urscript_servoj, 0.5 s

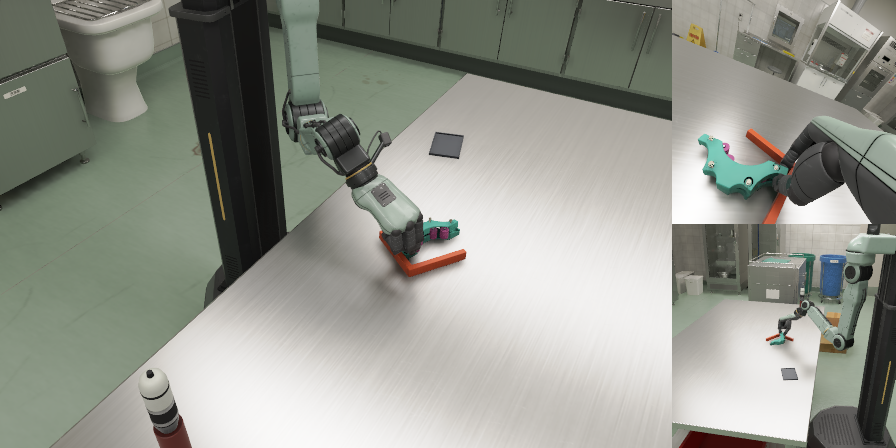R joints 51 0 118 24 -81 -14, 462 -296 793, 18 13 -97, 86 -50 10, 0, tips 20 47 148, 22 65 149, 9 53 78, -14 51 69. Torso joints 563. Base. Camera 694 -1130 1542, -33 71 -63, 91 41 -1
servoj([0.8988, 0.0085, 2.0609, 0.4152, -1.4137, -0.2365])
rq_move(255)
set_thumb([0.020, 0.047, 0.148])
set_index([0.022, 0.065, 0.149])
set_middle([0.009, 0.053, 0.078])
set_ring([-0.014, 0.051, 0.069])
set_torso([0.563])
set_base([0.000, 0.000, 0.0000])

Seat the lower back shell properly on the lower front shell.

set_thumb([0.021, 0.048, 0.147])
set_index([0.023, 0.063, 0.148])
set_middle([0.009, 0.054, 0.078])
set_base([0.000, 0.000, -0.0003])
